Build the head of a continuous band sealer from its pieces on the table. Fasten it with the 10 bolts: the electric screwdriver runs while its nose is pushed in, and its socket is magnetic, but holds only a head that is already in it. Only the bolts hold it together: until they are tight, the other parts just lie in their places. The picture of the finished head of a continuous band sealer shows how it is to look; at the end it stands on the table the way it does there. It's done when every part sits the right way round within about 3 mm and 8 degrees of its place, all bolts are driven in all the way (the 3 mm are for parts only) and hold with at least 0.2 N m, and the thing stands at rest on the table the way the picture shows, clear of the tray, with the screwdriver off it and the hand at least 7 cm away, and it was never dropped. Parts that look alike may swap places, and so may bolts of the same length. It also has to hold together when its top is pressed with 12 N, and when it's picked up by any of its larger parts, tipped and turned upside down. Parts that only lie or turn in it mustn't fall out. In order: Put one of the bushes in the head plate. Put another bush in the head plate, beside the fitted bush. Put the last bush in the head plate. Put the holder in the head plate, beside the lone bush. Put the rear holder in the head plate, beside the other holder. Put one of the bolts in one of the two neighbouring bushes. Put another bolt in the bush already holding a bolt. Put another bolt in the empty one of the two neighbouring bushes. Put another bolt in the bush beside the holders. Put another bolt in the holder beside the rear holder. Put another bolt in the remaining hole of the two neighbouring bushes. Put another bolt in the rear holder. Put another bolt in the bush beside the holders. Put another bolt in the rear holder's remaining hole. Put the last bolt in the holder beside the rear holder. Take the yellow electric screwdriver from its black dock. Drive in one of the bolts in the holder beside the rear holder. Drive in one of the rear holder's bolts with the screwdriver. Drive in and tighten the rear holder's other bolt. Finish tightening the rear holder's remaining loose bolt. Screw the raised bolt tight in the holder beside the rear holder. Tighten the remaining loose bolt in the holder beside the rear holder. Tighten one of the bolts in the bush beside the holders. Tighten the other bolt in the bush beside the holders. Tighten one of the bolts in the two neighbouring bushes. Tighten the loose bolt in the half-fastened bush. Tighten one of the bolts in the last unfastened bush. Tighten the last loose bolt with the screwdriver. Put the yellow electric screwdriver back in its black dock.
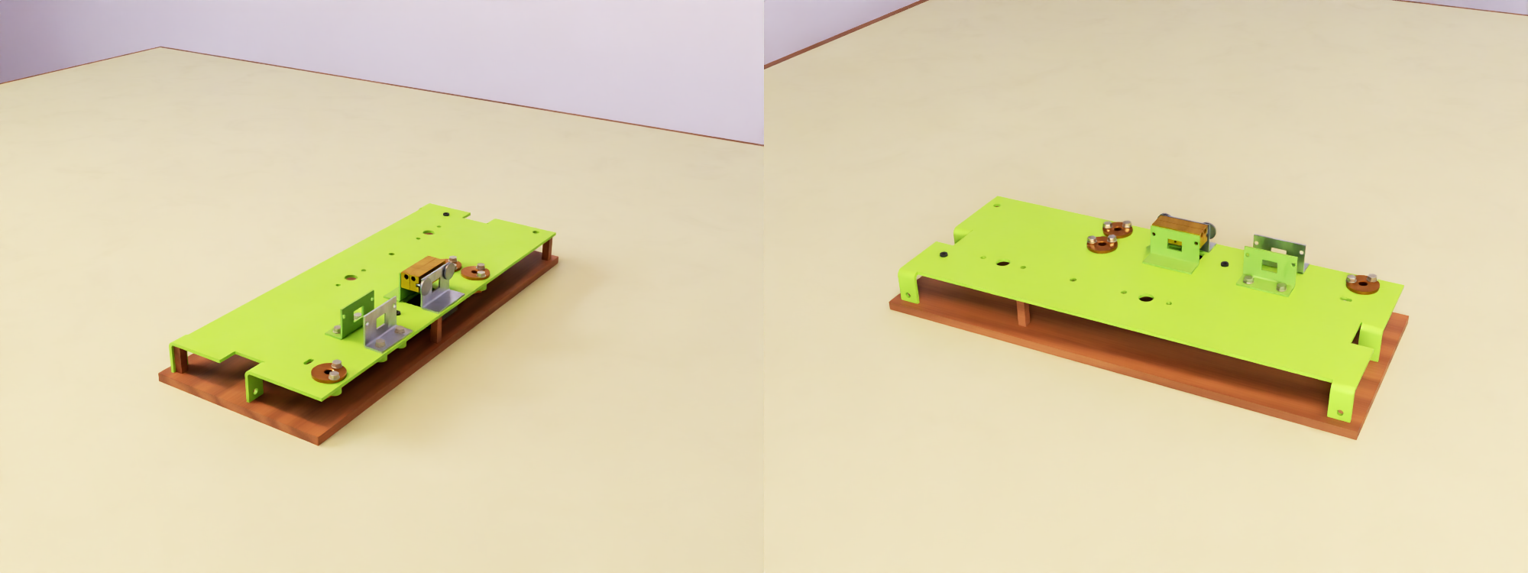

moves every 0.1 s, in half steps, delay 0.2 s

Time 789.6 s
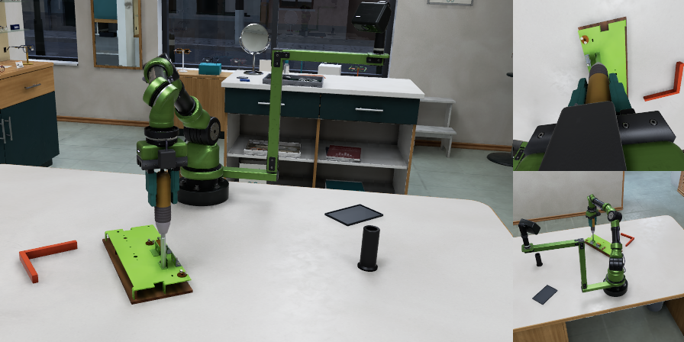C519 R457614519500600500409500459035e445555596

R500508500
R500510500
hold
R500508500500500500500
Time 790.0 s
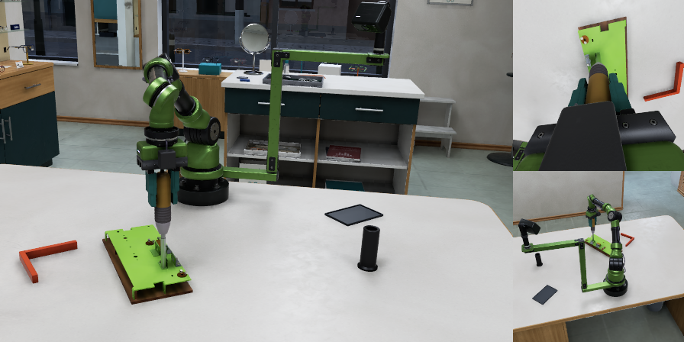C519 R457614519500600500409500459035e445555596

hold
hold
hold
hold
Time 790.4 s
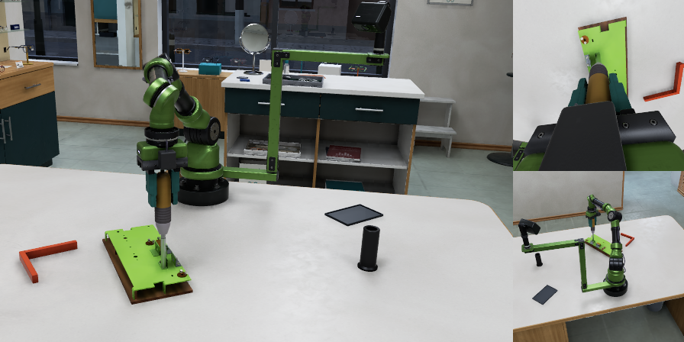C519 R457614519500600500409500458035e445555596

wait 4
R500504500
R500498500
R500492500
R500488500
R500486500
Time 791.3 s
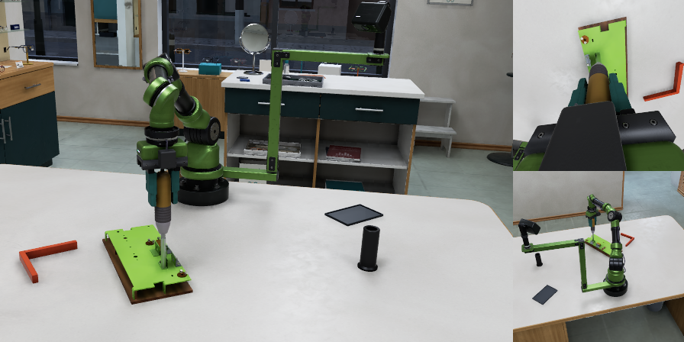C519 R457613519500600500409500458035e445555596

hold
R500496500
hold
hold
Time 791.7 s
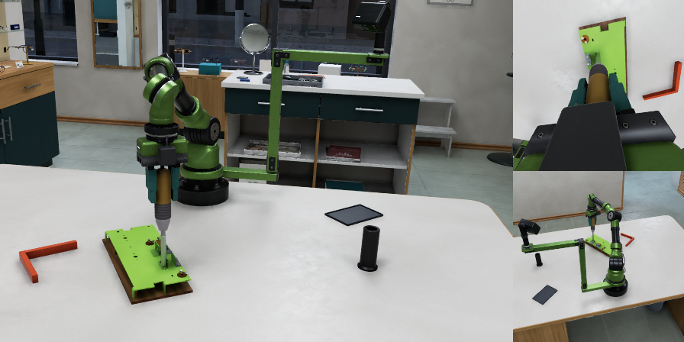C519 R457612519500600500409500458035e446555596

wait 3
R500496500
R500486500
R499476502
R495466506
R492460512
R491470519
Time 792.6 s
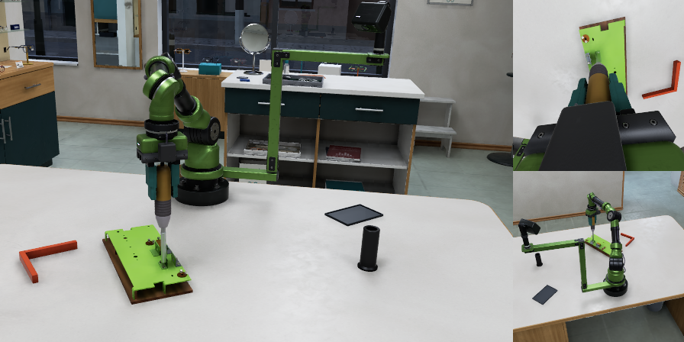C519 R457609519500600500409500458035e446554596

R492486522e486486519
R493494515
hold
hold
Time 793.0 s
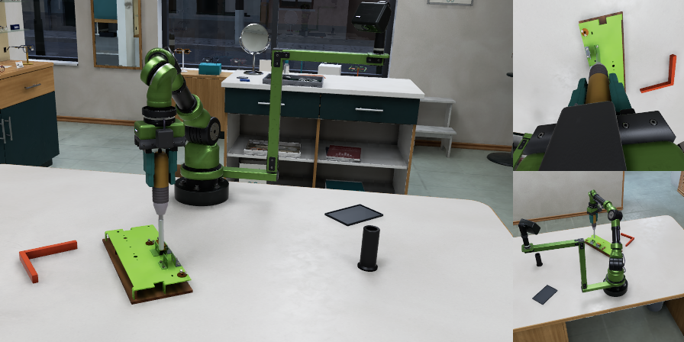C519 R455604522500600500409500458035e445551600

hold
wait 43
R502500501
R500502503
R499506504
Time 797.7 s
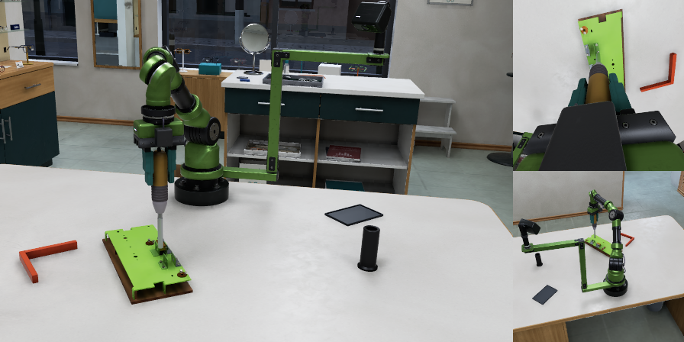C519 R455603523500600500409500458035e445551600

R497512503
R499518502
R502522501
R500520500
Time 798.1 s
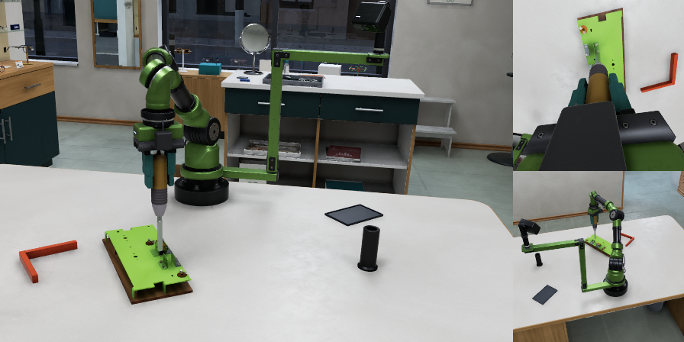C519 R455606524500600500409500458035e444550601

R500516500
R500510500
R502508501
R502508501
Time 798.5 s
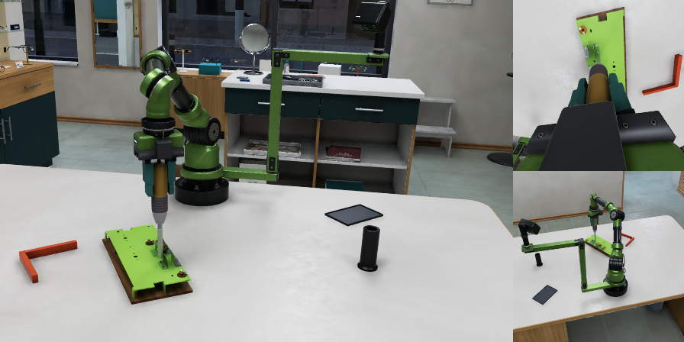C519 R455610524500600500409500458035e443551601

R502508501
R500506500
R500506500
R500510500
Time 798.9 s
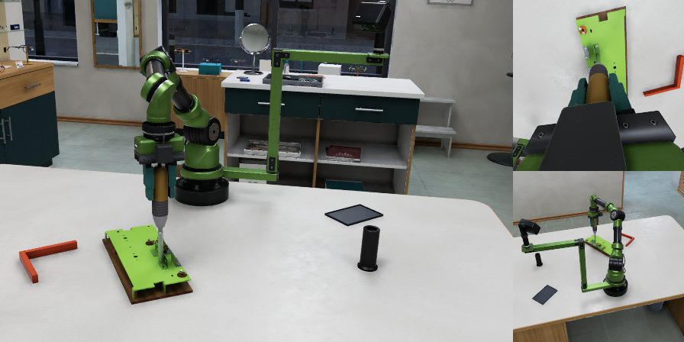C519 R455612524500600500409500458035e442551601

R500512500
R500512500
hold
hold
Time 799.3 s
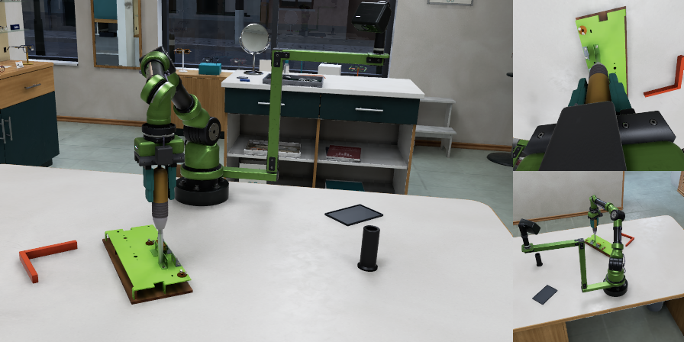C519 R455613524500600500409500458035e442551601

hold
R500508500
hold
hold
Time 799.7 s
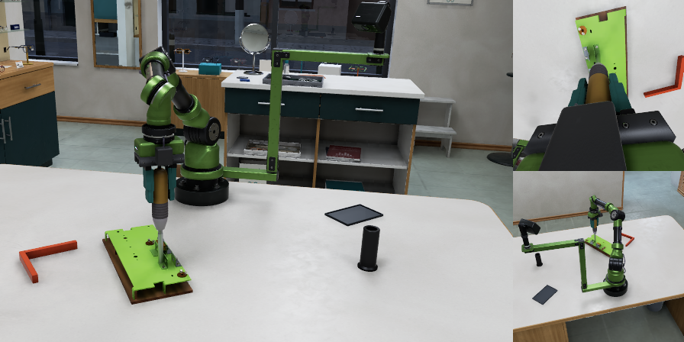C519 R455614524500600500409500458035e442551600

hold
R500508500
hold
hold
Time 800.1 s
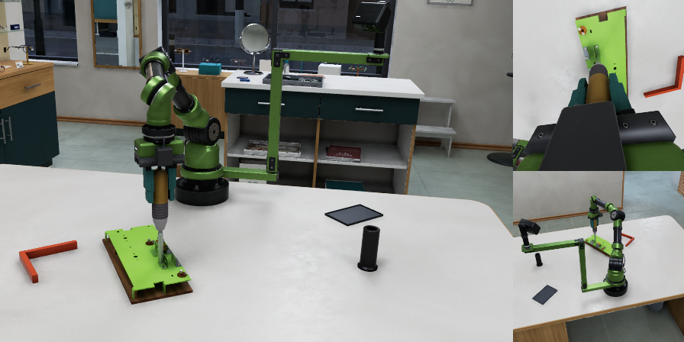C519 R455614524500600500409500458035e442551600

hold
hold
R499508502
hold
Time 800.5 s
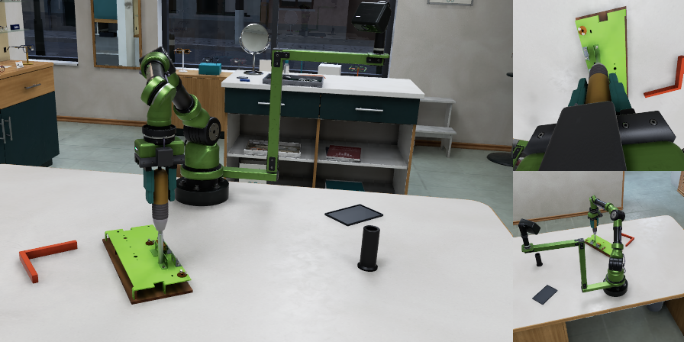C519 R455614524500600500409500458035e442552600

hold
hold
hold
hold
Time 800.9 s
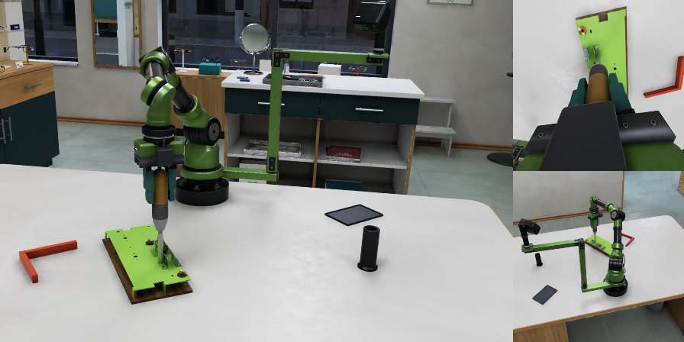C519 R455614524500600500409500458035e442551601

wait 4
R500504500
R500496500
R502492501
R502488501
R500486500
